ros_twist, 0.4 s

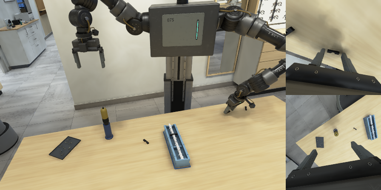R 388 -437 441, 0 0 -100, 1 100 0, 110. L 147 315 22, -28 -20 -94, 59 -81 0, 53. Base. Camera 1174 -75 744, -85 -13 -51, -12 99 -7

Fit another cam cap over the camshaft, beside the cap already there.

right_twist: {linear: {x: 0.000, y: 0.000, z: 0.000}, angular: {x: 0.00, y: 0.00, z: 0.00}}
right_gripper: {position: 0.110}
left_twist: {linear: {x: 0.001, y: 0.003, z: -0.018}, angular: {x: 0.00, y: 0.00, z: 0.00}}
left_gripper: {position: 0.053}
cmd_vel: {linear: {x: 0.000, y: 0.000}, angular: {z: 0.000}}
